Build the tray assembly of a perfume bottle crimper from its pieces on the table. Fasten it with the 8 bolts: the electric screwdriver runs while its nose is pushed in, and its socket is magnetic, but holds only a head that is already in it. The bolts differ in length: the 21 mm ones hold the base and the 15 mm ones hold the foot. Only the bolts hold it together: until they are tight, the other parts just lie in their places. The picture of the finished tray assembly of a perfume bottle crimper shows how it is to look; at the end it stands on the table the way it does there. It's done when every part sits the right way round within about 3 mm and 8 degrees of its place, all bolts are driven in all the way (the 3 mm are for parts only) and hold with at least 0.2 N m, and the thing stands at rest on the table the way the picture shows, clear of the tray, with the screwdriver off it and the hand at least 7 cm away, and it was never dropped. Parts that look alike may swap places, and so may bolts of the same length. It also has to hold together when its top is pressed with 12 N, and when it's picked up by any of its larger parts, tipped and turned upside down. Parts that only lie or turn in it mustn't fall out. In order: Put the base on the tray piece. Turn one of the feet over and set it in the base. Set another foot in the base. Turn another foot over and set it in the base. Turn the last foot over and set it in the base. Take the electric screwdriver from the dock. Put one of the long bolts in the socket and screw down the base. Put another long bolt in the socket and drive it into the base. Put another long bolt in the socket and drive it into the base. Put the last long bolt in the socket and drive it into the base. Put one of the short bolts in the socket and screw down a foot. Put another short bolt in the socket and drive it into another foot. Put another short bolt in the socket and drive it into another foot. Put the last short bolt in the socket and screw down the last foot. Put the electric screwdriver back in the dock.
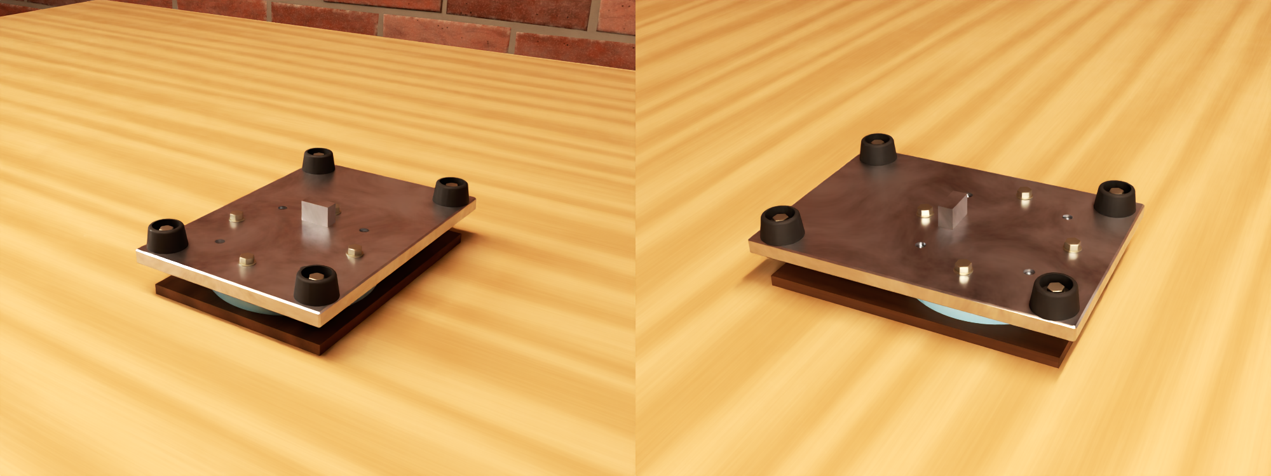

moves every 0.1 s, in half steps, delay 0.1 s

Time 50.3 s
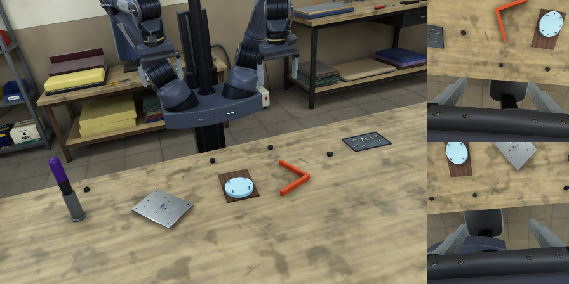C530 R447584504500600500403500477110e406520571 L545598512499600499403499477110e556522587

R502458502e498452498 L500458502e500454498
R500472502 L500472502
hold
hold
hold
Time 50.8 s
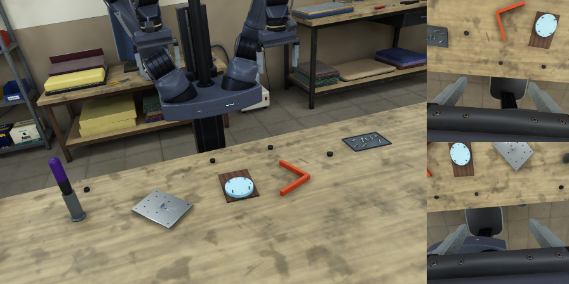C530 R447576504500600500403500477110e406512571 L545589512499600499403499477110e556514587

R500498502
hold
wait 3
B505501500
B515502500
B524503500
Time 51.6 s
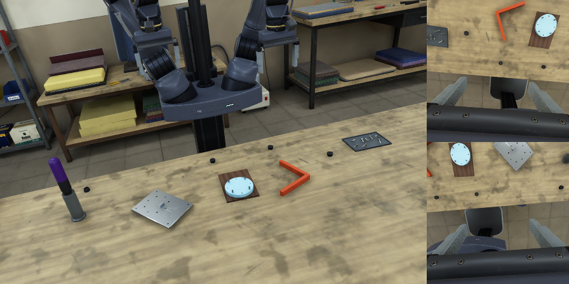C530 R448576504500600499403500477110e407512570 L545589512499600499403499477110e556514587

L503502496 B524503500
hold
hold
hold
hold
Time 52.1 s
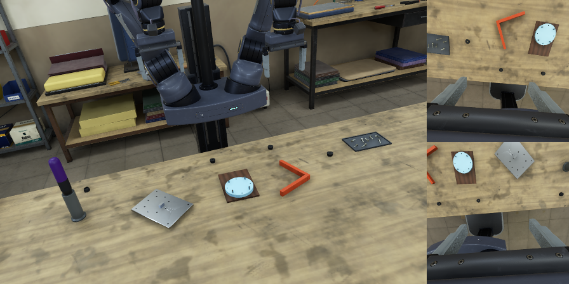C530 R451576495500600500403500477110e409512563 L548589503499600500403499477110e559514579

hold
hold
hold
hold
hold
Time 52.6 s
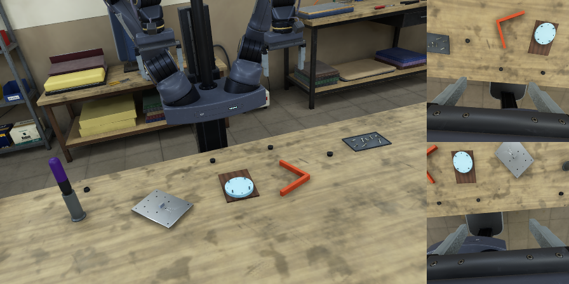C530 R451576496500600500403500477110e410512562 L548589504499600499403499477110e559514579

hold
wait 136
R500500502500500500460
R498506498500502500460
R497518491500506500460
R495536479500512500500
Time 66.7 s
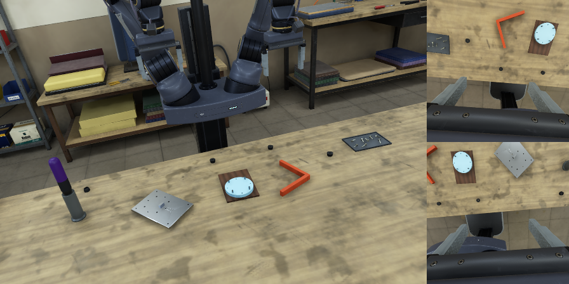C530 R450577495500600500403500478102e410512562 L548589504499600499403499477110e559514579

R493550468500516500460
R491562460500520500460
R490570454498524500460
R484574451498526500460
R478572452498526500471
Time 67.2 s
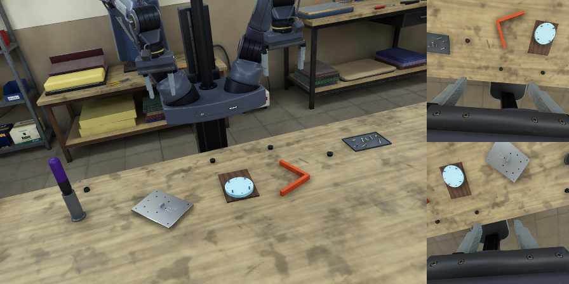C530 R448595484499600500400499498043e413515550 L548589504499600499403499477110e559514579

R480572452498526500500
R482574450498526500500
R486574449500524500500
R486574449500524500500
R487576447498526500500
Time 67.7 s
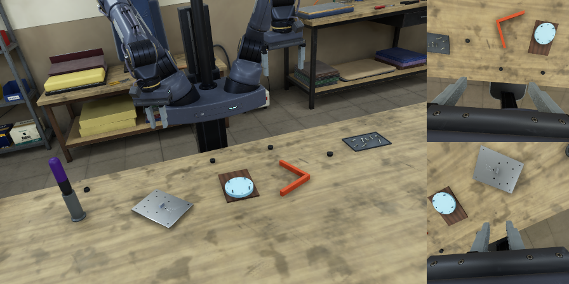C530 R443615470499600501402499522029e416521534 L548589504499600499403499477110e559514579

R487578447498526500500
R485580445498526500500
R485580443498526502500
R487576447498526502500
R488576449498526500500
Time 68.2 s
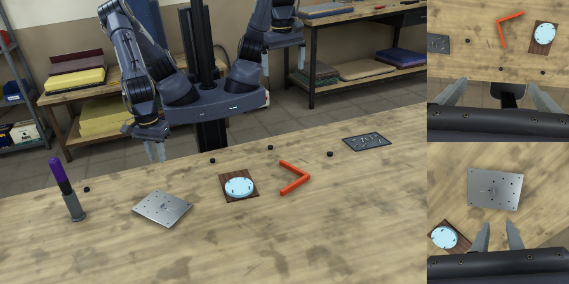C530 R440634457499600500409499542029e419531520 L548589504499600499403499477110e559514579

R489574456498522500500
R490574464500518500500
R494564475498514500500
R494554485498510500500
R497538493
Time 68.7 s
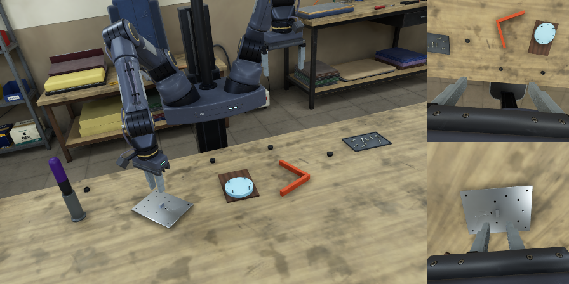C530 R437655446499600500418499558029e423548506 L548589504499600499403499477110e559514579

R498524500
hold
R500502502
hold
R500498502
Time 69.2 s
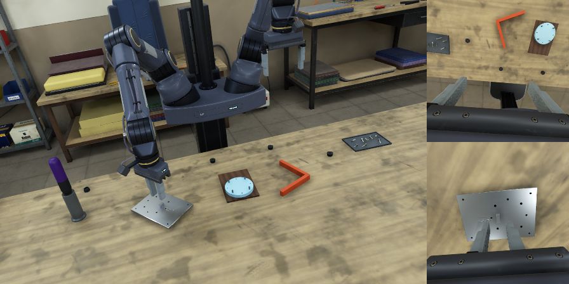C530 R437658446499600500419499558029e423550505 L548589504499600499403499477110e559514579

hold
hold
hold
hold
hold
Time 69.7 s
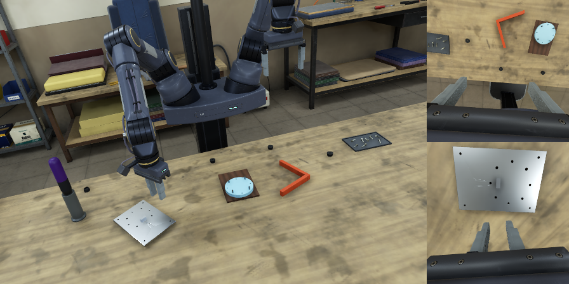C530 R437658446499600500419499558029e423550505 L548589504499600499403499477110e559514579

hold
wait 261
R498498500
R491498492500502500500
R479500480500506500500
R464498463500508500500e482532487
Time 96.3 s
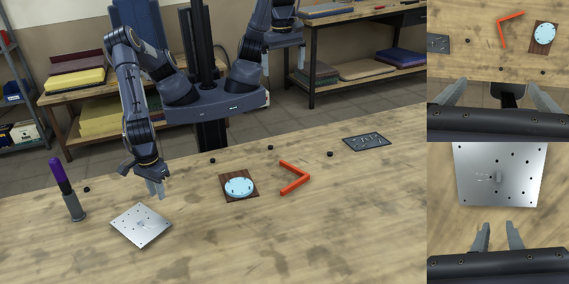C530 R436658445499600500419499559029e423551504 L548589504499600499403499477110e559514579

R452498451500510500500
R446500446500512500500
R454502451500512500500
R467500466498508500500
R479500480498504500500
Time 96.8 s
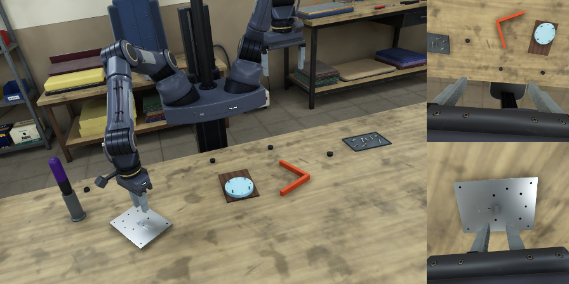C530 R424659432499600501425499566029e419563500 L548589504499600499403499477110e559514579

hold
R498498500
hold
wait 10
R502500502
R502504500
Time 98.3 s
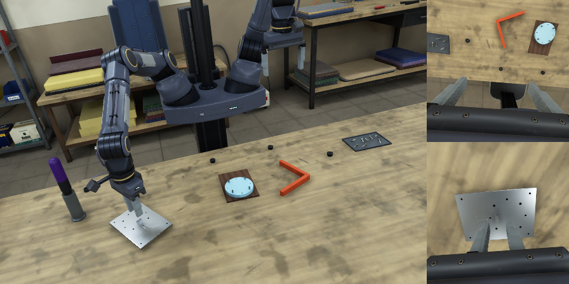C530 R422659430500600500426500567029e419564500 L548589504499600499403499477110e559514579

R502512500
R500520502
R500524502
R500526500
R500526502
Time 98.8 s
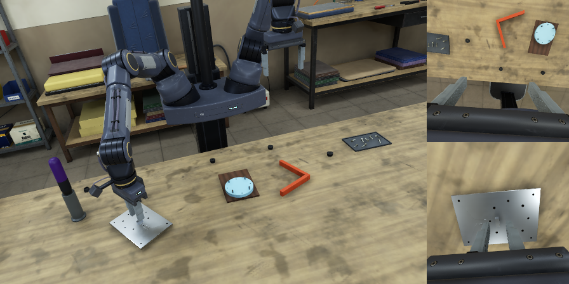C530 R422665430500600500426500567029e419568498 L548589504499600499403499477110e559514579

R500522502
R502516502
R502510502
R500504502
hold
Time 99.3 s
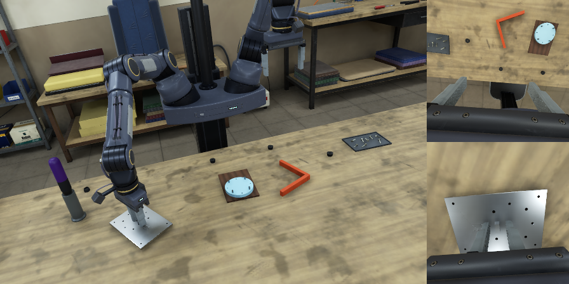C530 R422669430500600500426500567029e419570498 L548589504499600499403499477110e559514579

hold
R502498502500500500472
hold
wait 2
R500496502
hold
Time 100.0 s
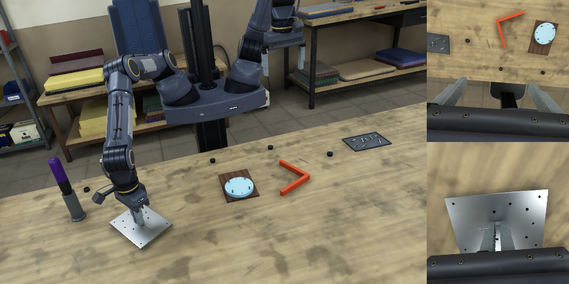C530 R422669430500600500426500567008e419571498 L548589504499600499403499477110e559514579

hold
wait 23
R500494502
R500486502
R502476502
R504462503500498500500
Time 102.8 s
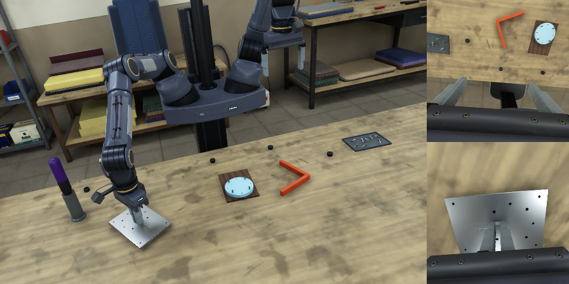C530 R422668430500600500426500567008e419570498 L548589504499600499403499477110e559514579

R507452505500494500500
R515450507500488500500
R523458510500480500500
R532474514500472500500
R540488517500468500500
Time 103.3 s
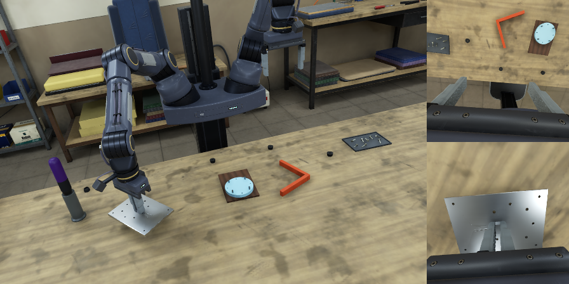C530 R426658431500600500418500558008e420563500 L548589504499600499403499477110e559514580

R541494521500464500500
R542494526500462500500
R540494525500462500500
R541494523500462500500
R544496526500462500500
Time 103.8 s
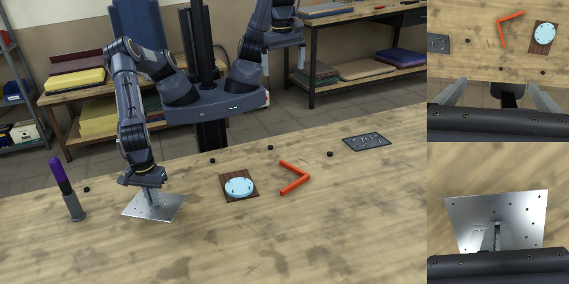C530 R436657436500600500404500527008e422558501 L548589504499600499403499477110e559514579

R542494526500464500500
R541492523500462500500
R541492521500462500500
R543494522500462500500
R543496524500462500500
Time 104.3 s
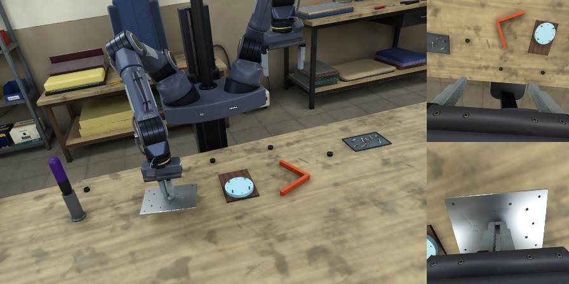C530 R448657442500600499400500492008e425554503 L548589504499600499403499477110e559514579

R541494521500462500500e506500499
R543494522500462500500
R543494524500462500500
R542494526500462500500
R540494525500462500500
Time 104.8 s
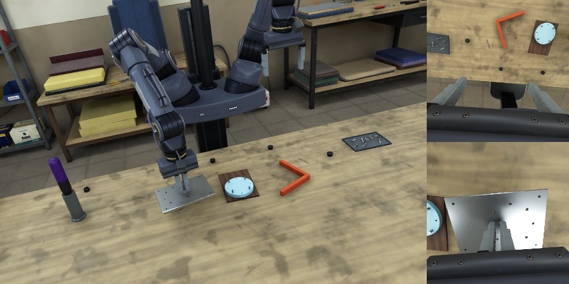C530 R459657447500600499409500458008e427553503 L548589504499600499403499477110e559514580

R538494525500462500500
R541494523500462500500
R543494520500464500500
R543496522500464500500
R543496522500462500500
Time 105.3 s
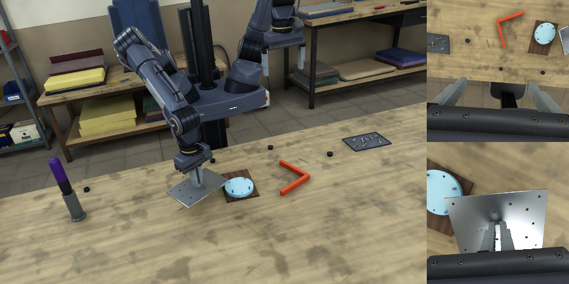C530 R470656452500600499430500429008e431552503 L548589504499600499403499477110e559514580

R541494523500462500500
R543492524500460500500
R543492522500462500500
R541494521500464500500
R541494521500464500500
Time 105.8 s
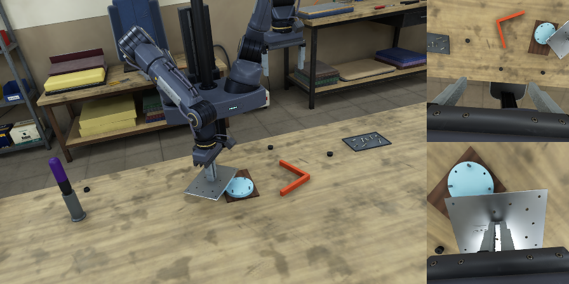C530 R483656458501600499462500407008e436552503 L548589504499600499403499477110e559514580

R543494524500462500500
R541496521500462500500
R541496519500462500500
R542496517498462498500
R539498519498462498500e514516492
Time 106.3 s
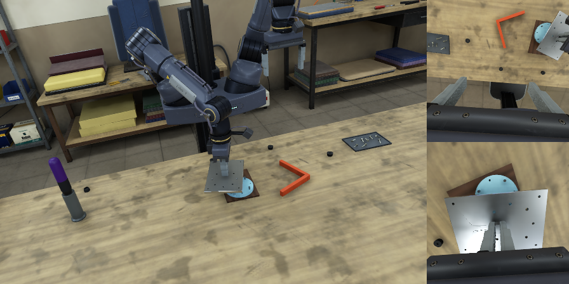C530 R493656463501600500493500400008e440554502 L548589504499600499403499477110e559514580

R533502520500468500500
R524506516500476500500
R518512513500484500500
R509514508500492500500
R503514505500496500500
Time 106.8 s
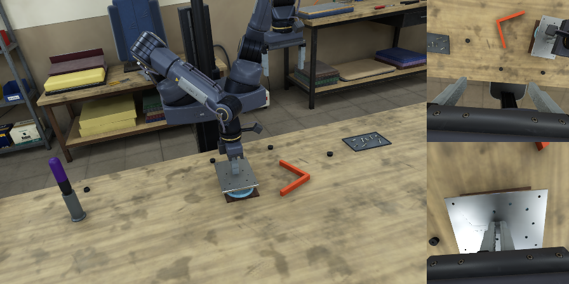C530 R501659466501600500517500401008e444557501 L548589504499600499403499477110e559514579

R499508504
R500502502
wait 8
R498496502
hold
hold
hold
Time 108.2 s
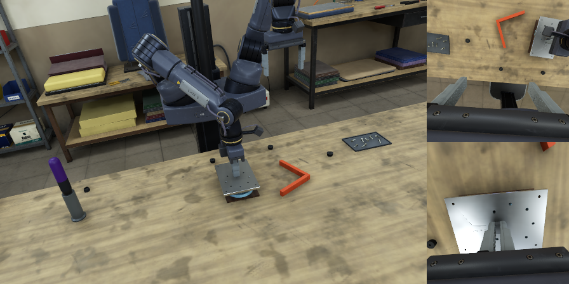C530 R501661467501600500518500402008e445558501 L548589504499600499403499477110e559514579

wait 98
R500496502
R502498502
R502500502
R502502502
R502502500
R504502503500498500500
R502502502
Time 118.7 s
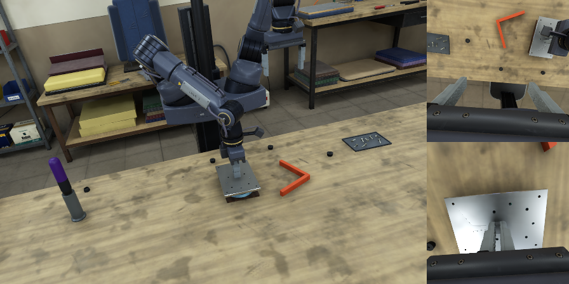C530 R502662467501600500518500402008e446560500 L548589504499600499403499477110e559514579

R500502502
R498502502
R500504502
R500506502
R502508502500500500500
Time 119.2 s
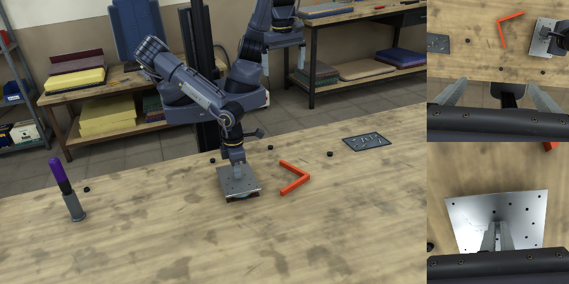C530 R502664467501600500518500402008e446561500 L548589504499600499403499477110e559514579

R502502500
R502500502
hold
hold
hold
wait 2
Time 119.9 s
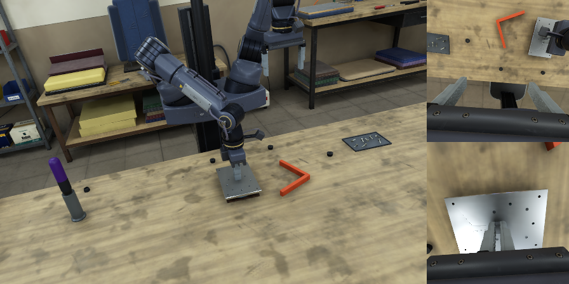C530 R502665467501600500518500402008e446561500 L548589504499600499403499477110e559514579

hold
R500502502500500498518
R500498500
R500496500
hold
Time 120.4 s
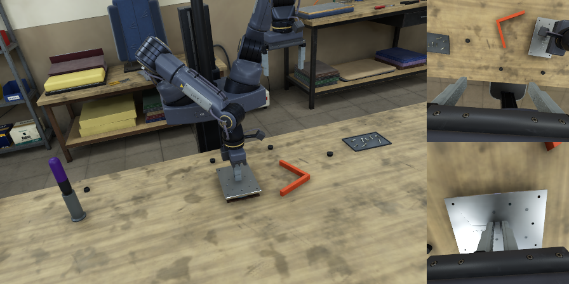C530 R502665467501600499518499402022e447561500 L548589504499600499403499477110e559514579

hold
hold
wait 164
L500498502500500500460
R500494502 L497502504500498498460
R499486504 L497508506501494496460
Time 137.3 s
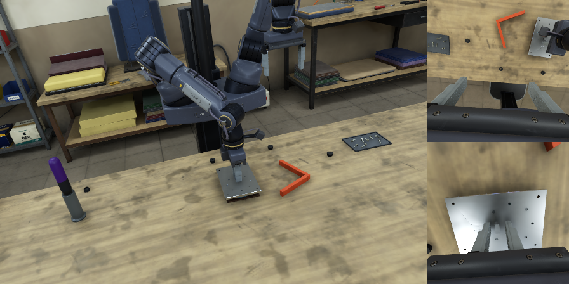C530 R502664467501600500518499402026e446561500 L548589504499600499403499477110e559514579

R497472504 L495520507499488494500
R495460503500502500500 L494534509500480490500
R483456505500508500500 L489546514498474487460
R462454508500514500500 L487552516497470483460
R439464512500522500500 L484554520497468483470
